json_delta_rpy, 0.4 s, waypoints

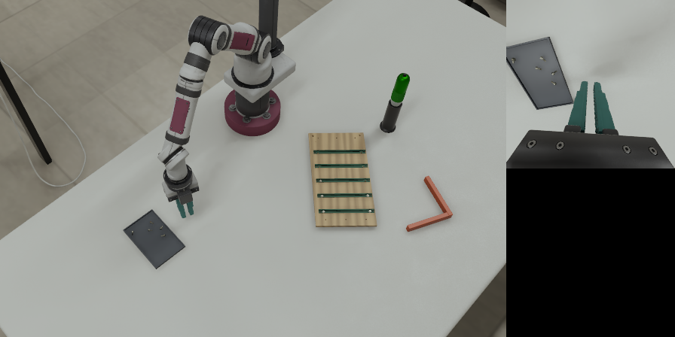R 139 -383 48, 6 -1 -100, 34 94 1, 10. Camera 769 -769 1345, -39 39 -83, 71 71 0

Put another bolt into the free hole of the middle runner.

{"arm": {"position": {"x": -42.6, "y": -57.4, "z": -10.8}, "rotation": {"roll": -0.9, "pitch": 0.1, "yaw": 29.9}}}
